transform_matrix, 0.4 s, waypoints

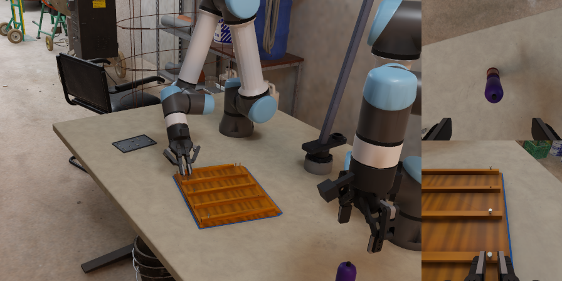R 471 -151 816, 19 71 -68, 97 -26 0, 13. L 543 581 1056, 1 0 -100, -26 -97 0, 85. Camera 1157 989 1547, -51 -75 -43, -83 55 4
right matrix: 0.175 0.967 0.186 0.471 0.657 -0.256 0.710 -0.151 0.734 -0.002 -0.680 0.816; gripper: 0.013
left matrix: 0.966 -0.258 0.005 0.543 -0.258 -0.966 0.000 0.581 0.005 -0.001 -1.000 1.056; gripper: 0.085

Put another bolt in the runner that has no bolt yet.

right matrix: 0.164 0.974 0.155 0.468 0.706 -0.225 0.671 -0.188 0.689 0.000 -0.725 0.846
left matrix: 0.966 -0.258 0.001 0.543 -0.258 -0.966 -0.001 0.581 0.001 0.001 -1.000 1.056
